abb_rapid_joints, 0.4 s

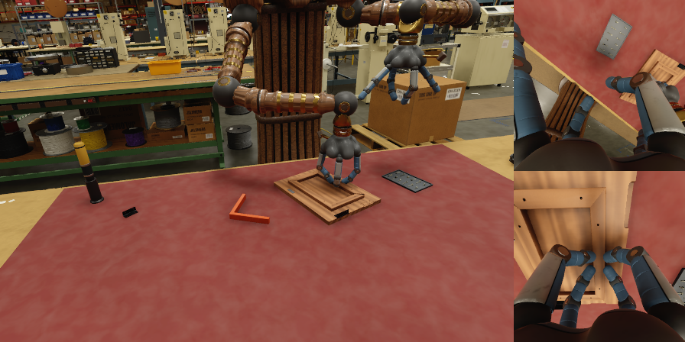R joints 27 59 -92 91 60 -90 1, 646 -19 35, -2 -1 -100, 43 90 -2, 26, tips 0 -23 176, 22 1 176, 2 23 176, -23 -2 177. L joints 57 87 -87 124 88 -94 -113, 565 233 295, 0 0 -100, 100 0 0, 40, tips 0 30 179, 146 0 158, 0 -30 179, -146 0 157. Torso joints 360. Base. Camera 1595 -454 589, -89 13 -44, 17 98 -5
T_ROB_R: MoveAbsJ [26.6,59.2,-91.5,91.0,59.9,-90.2,0.6], vmax, fine, tool0;
T_ROB_R: g_MoveTo 25.9;
T_ROB_R: Set_thumb [0.0,-22.6,176.0];
T_ROB_R: Set_index [22.4,1.1,176.0];
T_ROB_R: Set_middle [1.7,22.8,176.0];
T_ROB_R: Set_ring [-22.6,-1.7,176.8];
T_ROB_L: MoveAbsJ [57.1,86.6,-87.5,123.8,88.4,-94.0,-113.3], vmax, fine, tool0;
T_ROB_L: g_MoveTo 40.2;
T_ROB_L: Set_thumb [0.0,29.9,178.8];
T_ROB_L: Set_index [145.8,0.1,157.7];
T_ROB_L: Set_middle [0.1,-29.9,179.0];
T_ROB_L: Set_ring [-146.3,0.1,157.1];
Set_torso [360.2];
Set_base [0.0,0.0,0.0];

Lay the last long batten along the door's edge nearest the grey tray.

T_ROB_R: MoveAbsJ [26.7,59.1,-91.6,90.9,59.8,-90.1,0.4], vmax, fine, tool0;
T_ROB_R: g_MoveTo 11.1;
T_ROB_R: Set_thumb [0.5,-20.7,175.3];
T_ROB_R: Set_index [18.4,-0.4,174.1];
T_ROB_R: Set_middle [0.1,18.5,173.9];
T_ROB_R: Set_ring [-17.1,0.3,174.1];
T_ROB_L: g_MoveTo 40.3;
T_ROB_L: Set_thumb [0.0,29.1,179.0];
T_ROB_L: Set_middle [0.1,-30.1,178.7];
T_ROB_L: Set_ring [-147.2,0.1,156.5];
